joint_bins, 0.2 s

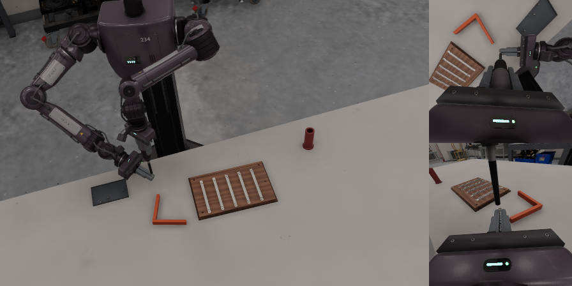R joints 57 46 -113 98 25 4 -122, 477 0 839, 48 83 -28, 86 -50 0, 2. L joints 117 10 -114 93 -70 25 131, 479 8 1011, 1 0 -100, -65 -76 0, 31. Torso joints 741. Base. Camera 1642 324 2324, -66 -3 -75, 3 100 -7

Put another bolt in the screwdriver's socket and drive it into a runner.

128 128 128 128 128 128 128 1 127 128 127 127 129 127 127 0 128 128 128 128
